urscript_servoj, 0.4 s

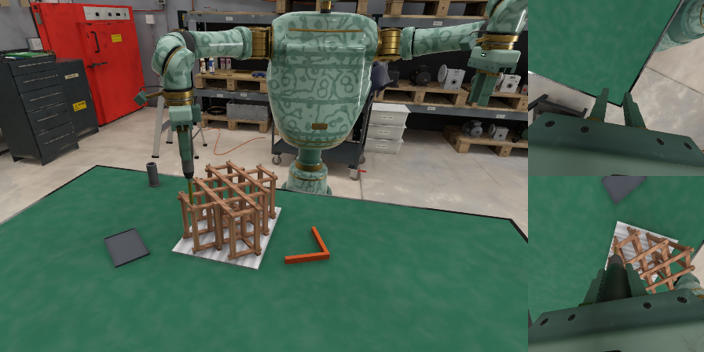R joints 96 51 -94 67 -120 107 -121, 549 -407 328, 0 3 -100, -97 -23 0, 34. L joints 110 58 -91 96 145 -127 -8, 465 335 446, 0 0 -100, -100 5 0, 26. Torso joints 418. Base. Camera 1241 -232 628, -88 2 -47, 2 100 2
servoj([1.6714, 0.8827, -1.6402, 1.1654, -2.1009, 1.8619, -2.1176]) # right
rq_move(176) # right
servoj([1.9198, 1.0063, -1.5881, 1.6702, 2.5325, -2.2179, -0.1461]) # left
rq_move(194) # left
set_torso([0.418])
set_base([0.000, 0.000, 0.0000])

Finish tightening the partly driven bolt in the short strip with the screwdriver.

servoj([1.6881, 0.8862, -1.6443, 1.1698, -2.1026, 1.8785, -2.1246]) # right
rq_move(198) # right
servoj([1.9192, 1.0082, -1.5876, 1.6724, 2.5313, -2.2169, -0.1464]) # left
